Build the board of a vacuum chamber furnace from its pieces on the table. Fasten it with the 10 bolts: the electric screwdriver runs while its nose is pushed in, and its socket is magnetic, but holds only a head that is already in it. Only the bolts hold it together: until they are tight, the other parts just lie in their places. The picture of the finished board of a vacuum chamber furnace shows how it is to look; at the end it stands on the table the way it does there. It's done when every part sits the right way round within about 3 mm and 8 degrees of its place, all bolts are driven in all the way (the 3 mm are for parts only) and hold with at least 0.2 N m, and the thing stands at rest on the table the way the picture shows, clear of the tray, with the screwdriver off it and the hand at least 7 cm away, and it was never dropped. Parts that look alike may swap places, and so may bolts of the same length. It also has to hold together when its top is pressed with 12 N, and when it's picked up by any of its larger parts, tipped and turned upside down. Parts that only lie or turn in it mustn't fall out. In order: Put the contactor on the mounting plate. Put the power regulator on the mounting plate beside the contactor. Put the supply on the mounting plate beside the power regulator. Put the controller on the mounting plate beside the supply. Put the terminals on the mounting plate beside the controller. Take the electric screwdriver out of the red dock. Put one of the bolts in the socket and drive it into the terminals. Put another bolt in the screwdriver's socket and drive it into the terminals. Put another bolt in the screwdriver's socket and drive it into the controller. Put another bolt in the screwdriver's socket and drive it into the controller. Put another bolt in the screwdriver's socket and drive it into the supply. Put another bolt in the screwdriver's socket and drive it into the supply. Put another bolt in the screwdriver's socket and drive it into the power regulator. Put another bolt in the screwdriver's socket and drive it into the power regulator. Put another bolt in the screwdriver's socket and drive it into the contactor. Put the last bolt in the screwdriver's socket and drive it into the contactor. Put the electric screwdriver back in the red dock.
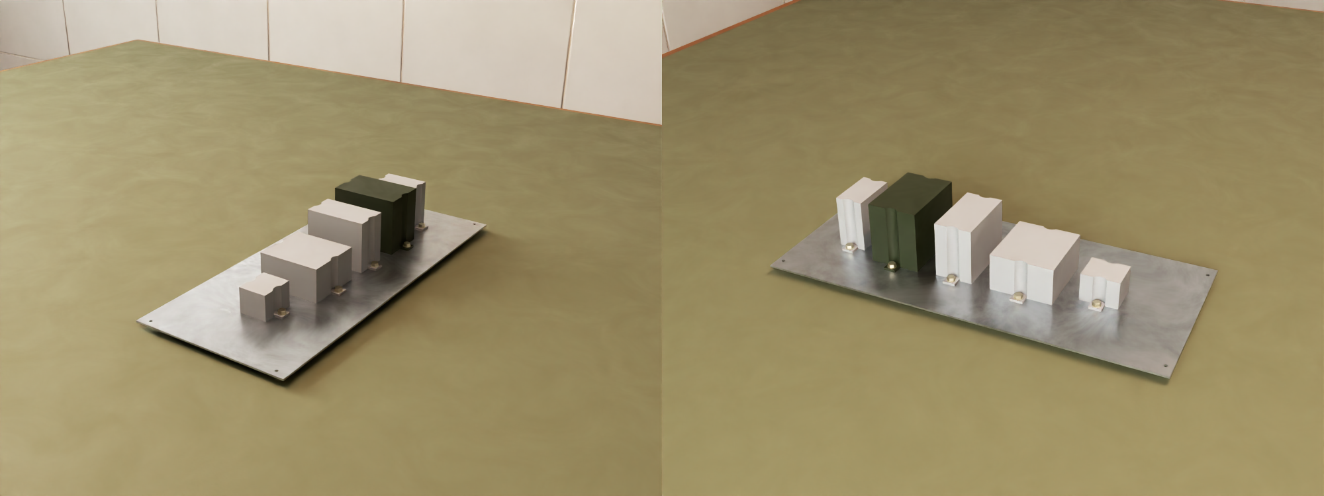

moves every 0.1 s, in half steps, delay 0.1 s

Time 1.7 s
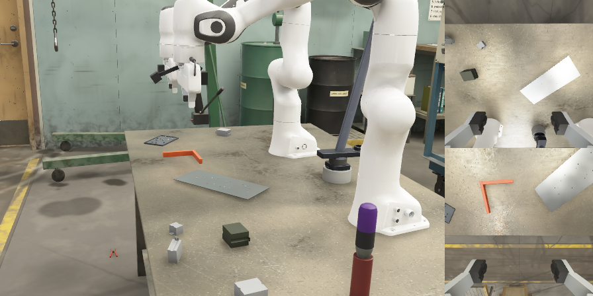C516 R454575693500600500524500403080e555484744 L475569597499600500476500597080e590486579

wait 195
R500502506 L500502496500504502500
R496508524500496504500 L499512482500512504500
R494516546498492506500 L499524464499524508500
R495528568497488508500 L498538444499538514500
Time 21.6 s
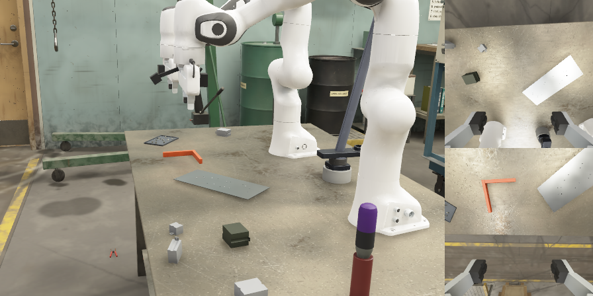C516 R453577700497600499528500404080e557484745 L475573592495600500490500599080e591485578

R493536586497486510500 L499546432499546518500
R492540598495486512500 L498552420500550520500
R494540600495486514500 L496554417502552520500
R498536600495486514500 L496558419504552520500
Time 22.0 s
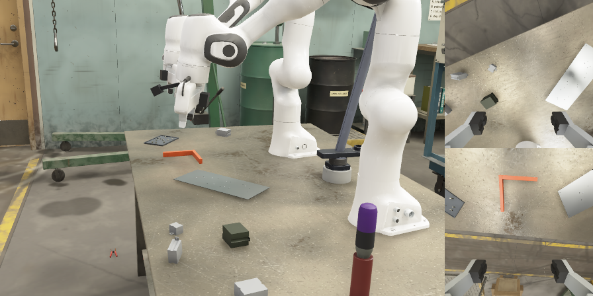C516 R452585718490599496538500407080e560483749 L474582577483599504524500597080e591485576

R504534597495484512500 L498558426507550519500
R509532593495486510500 L498554430509546517500
R511530585495488510500 L497552432509546517500
R516530581495488512500 L499552434509546515500
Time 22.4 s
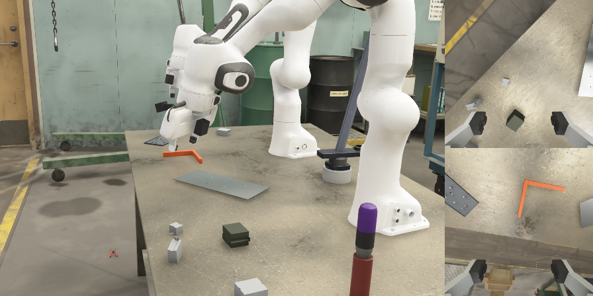C516 R454593740482598489550499413080e563483753 L474596560475595520562500579080e585487573

R520530582495486512500 L497550434511544513500
R523534584495486510500 L495548431513546513500
R529536587495486510500 L498550426515550513500
R537538587493486509500 L500554422517552511500
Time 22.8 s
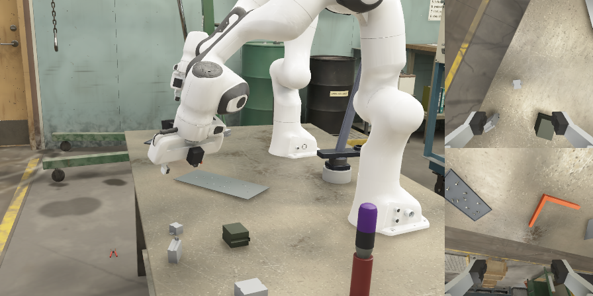C516 R460600759476595482559500420080e564483757 L473607544477590538586500551080e574492566

R541538588493486509500 L500554420517552509500
R543536588493484509500 L502554422519554508500
R545534588491484509500 L502552420520554506500
R551534586491484509500 L504554422520552502500
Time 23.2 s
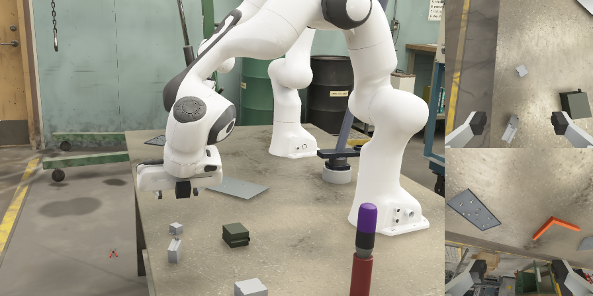C516 R469607776472592474568500426080e565484764 L473617529491583555599500517080e560504553

R558536583491484507500 L502554426520550502500
R560534579491486507500 L503548438518542499500
R562534577491486507500 L504536452514532499500
R562534577491484507500 L502522470508520501500
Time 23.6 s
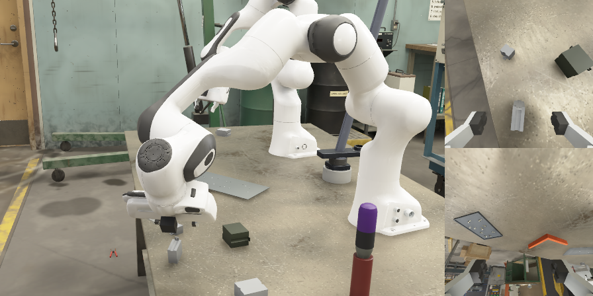C516 R482614793469588464576500435080e565485769 L474627516511576565599500484080e550521540

R564532575492484505500 L501510484
R564528573490486505500e389506455 L498502498
R558524573491486507500
R547524562492486505500 L500500500500500498500
